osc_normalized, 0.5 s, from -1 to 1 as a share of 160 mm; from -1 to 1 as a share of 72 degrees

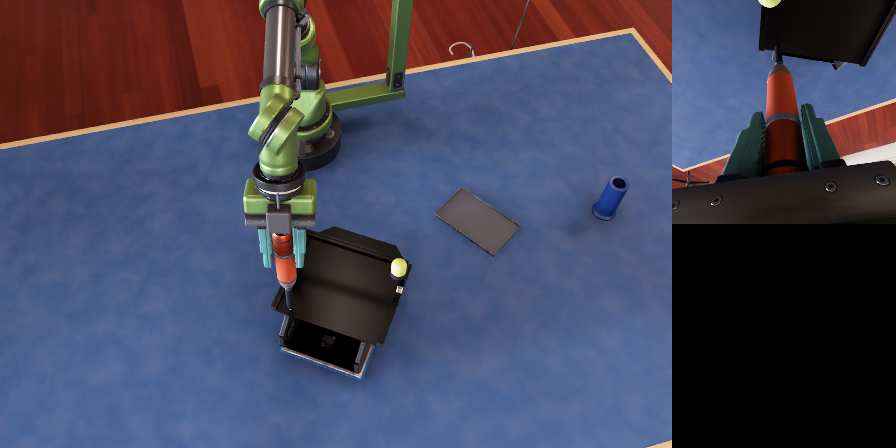R 453 -122 278, 27 -8 -96, 26 96 0, 35. Camera 962 -178 1086, -55 15 -82, 26 97 0

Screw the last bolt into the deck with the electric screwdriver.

[-0.009, -0.004, -0.012, 0.000, 0.000, 0.000, 1.00]
